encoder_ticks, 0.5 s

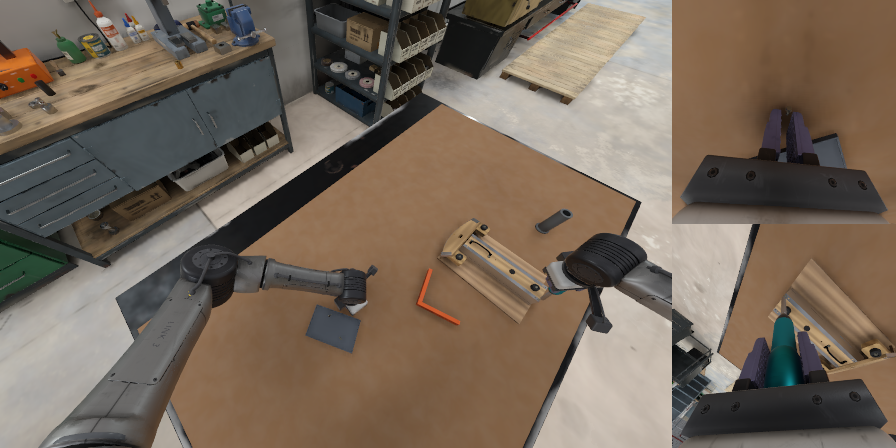R joints 60 87 -78 116 60 -88 32, 376 -549 224, 1 -41 -91, -1 91 -41, 34. L joints 62 9 -108 92 60 -71 -141, 376 -41 12, 0 0 -100, -82 -58 0, 11. Torso joints 391. Base. Head 0 60. Camera 227 0 764, 50 0 -87, 0 -100 0
2735,3039,1165,3364,2734,1051,2417,34,2757,2147,814,3100,2729,1241,440,11,391,0,0,2048,2049,2730

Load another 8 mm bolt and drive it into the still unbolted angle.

2736,3039,1166,3365,2734,1049,2416,0,2755,2147,814,3098,2728,1242,439,10,391,0,0,2048,2049,2730
